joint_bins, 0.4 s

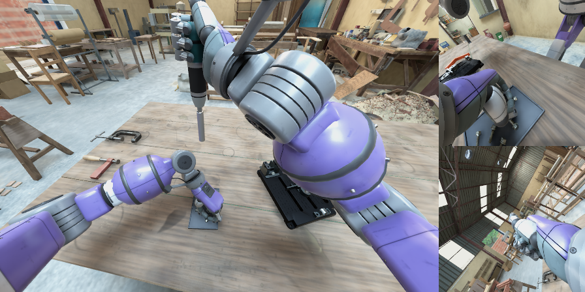R joints 89 12 -48 128 16 -53 134, 442 162 504, 1 99 16, 99 -3 10, 0, tips 54 100 78, 22 35 61, 5 32 59, -11 29 56. L joints 66 39 -54 100 88 -81 -55, 374 88 0, -20 5 -98, 24 97 0, 0, tips 18 -40 105, 19 -55 107, 6 -45 63, -10 -43 55. Torso joints 389. Base. Head 10 42. Camera 182 15 515, 73 13 -67, 18 -98 0

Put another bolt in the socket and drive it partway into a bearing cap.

128 128 128 128 128 128 128 0 128 128 128 128 128 128 128 128 128 128 128 128 132 130 131 135 132 123 135 1 128 128 128 128 127 128 128 128 128 128 128 128 128 128 128 128 128 128
